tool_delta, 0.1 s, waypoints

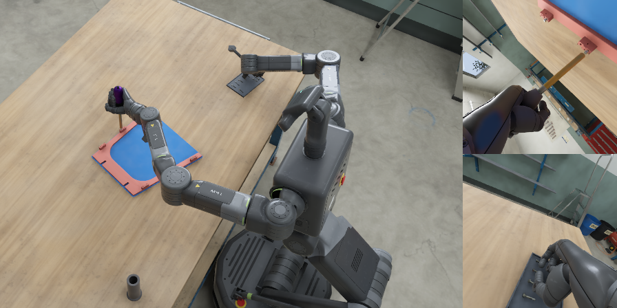R 267 1619 1615, -16 97 17, 63 -3 77, 0, tips 17 36 106, 19 58 108, 6 43 74, -10 40 66, -21 39 60. L -293 1463 1258, -99 10 4, -6 -19 -98, 0, tips 35 -62 103, 20 -36 71, 6 -34 71, -9 -30 67, -21 -28 66. Base. Camera 1631, 10 80 59, 99 -12 0

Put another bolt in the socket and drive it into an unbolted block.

R497499511t500500500i500500500m500500499r500500500l500500500 L500500500501500500500t499498499i501491486m499489485r498487483l498489482 B500500500
